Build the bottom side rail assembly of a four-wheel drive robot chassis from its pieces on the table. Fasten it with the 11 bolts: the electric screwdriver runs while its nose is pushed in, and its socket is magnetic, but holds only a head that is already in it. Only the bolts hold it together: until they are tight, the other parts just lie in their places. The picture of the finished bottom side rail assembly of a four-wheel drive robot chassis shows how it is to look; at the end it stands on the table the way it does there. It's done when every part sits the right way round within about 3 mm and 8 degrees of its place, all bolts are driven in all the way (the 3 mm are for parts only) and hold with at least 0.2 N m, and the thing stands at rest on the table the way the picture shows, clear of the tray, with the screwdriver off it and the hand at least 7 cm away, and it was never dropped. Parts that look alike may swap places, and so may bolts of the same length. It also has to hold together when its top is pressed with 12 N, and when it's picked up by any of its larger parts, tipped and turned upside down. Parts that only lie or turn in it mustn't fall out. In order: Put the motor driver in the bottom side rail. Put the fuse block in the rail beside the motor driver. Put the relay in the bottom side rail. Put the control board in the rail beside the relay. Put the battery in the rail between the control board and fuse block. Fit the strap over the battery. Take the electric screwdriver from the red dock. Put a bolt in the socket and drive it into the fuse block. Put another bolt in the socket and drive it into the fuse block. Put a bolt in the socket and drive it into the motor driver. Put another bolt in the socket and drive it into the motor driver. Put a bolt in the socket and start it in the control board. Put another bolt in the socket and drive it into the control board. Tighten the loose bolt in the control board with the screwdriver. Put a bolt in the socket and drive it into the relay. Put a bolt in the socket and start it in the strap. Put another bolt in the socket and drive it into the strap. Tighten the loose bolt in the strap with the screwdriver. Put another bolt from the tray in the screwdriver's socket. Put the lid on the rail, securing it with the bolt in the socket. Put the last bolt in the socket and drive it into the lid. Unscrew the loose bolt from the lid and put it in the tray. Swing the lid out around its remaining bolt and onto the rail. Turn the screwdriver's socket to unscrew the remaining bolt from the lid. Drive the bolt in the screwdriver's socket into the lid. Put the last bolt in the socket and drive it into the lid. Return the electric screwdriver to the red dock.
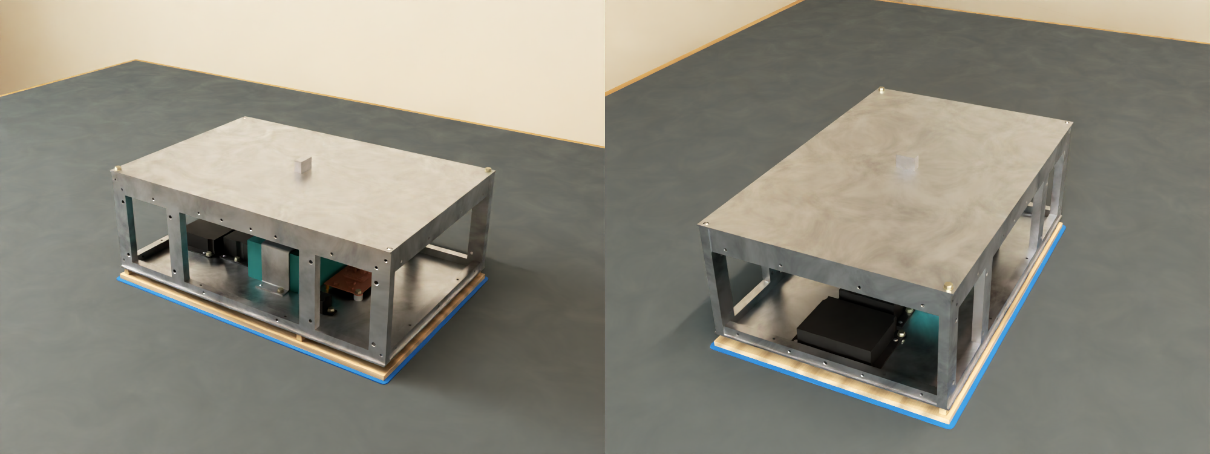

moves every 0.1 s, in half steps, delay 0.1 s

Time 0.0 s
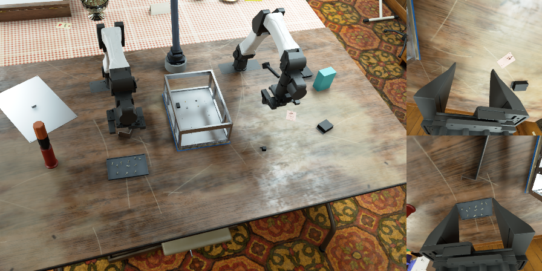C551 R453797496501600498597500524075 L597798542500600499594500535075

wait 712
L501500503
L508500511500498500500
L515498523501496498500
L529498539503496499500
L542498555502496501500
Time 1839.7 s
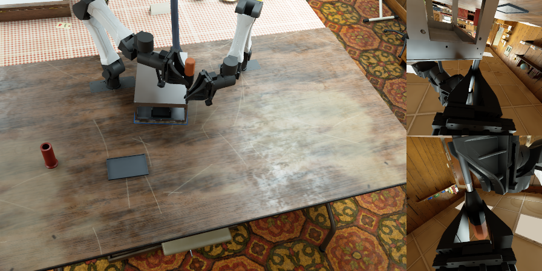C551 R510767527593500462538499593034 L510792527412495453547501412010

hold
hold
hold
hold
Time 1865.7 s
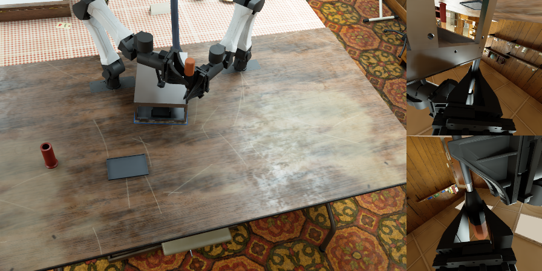C551 R510767527593500462538499593034 L510792527440500420580500440011

hold
hold
L496480500
hold
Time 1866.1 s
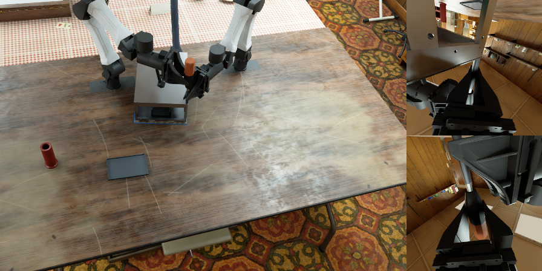C551 R510767527593500462538499593034 L510792527440500420580500440011

hold
L496484498492502503490
L496492498
L496498500492502503517
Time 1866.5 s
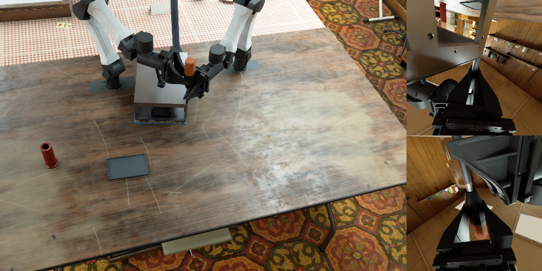C551 R510767527593500462538499593034 L510792527440499420580500440011

L497498501
hold
hold
hold
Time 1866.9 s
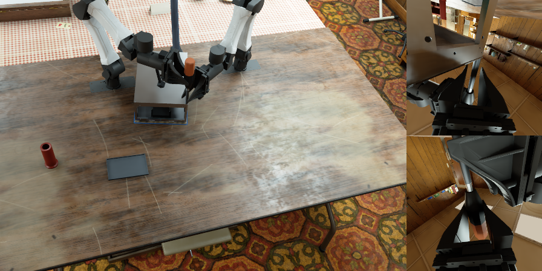C551 R510767527593500462538499593034 L510791527440496420580499440028

hold
L501500503
L506500510
L512500517
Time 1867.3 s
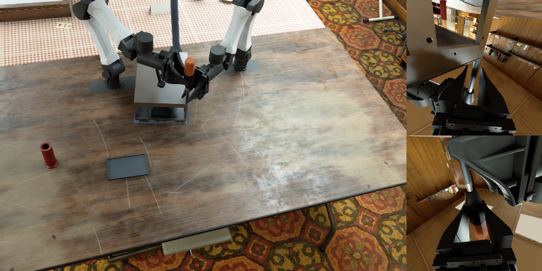C551 R510767527593500462538499593034 L510792527439496421579499439028

L516498522
L518496522
L519494521
L518496518
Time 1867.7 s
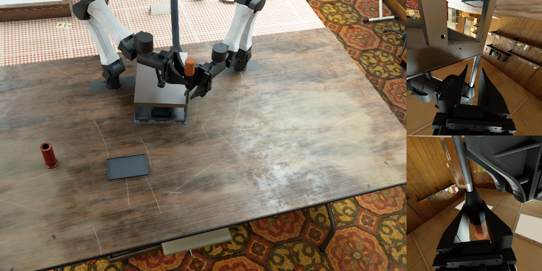C551 R510767527593500462538499593034 L513791531439496421579499439028

L512498513
hold
hold
hold
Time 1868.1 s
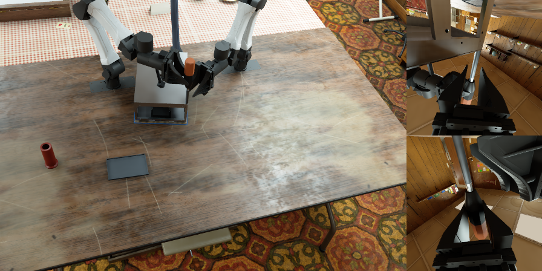C551 R510767527593500462538499593034 L515791533439496421579499439028

hold
hold
hold
hold
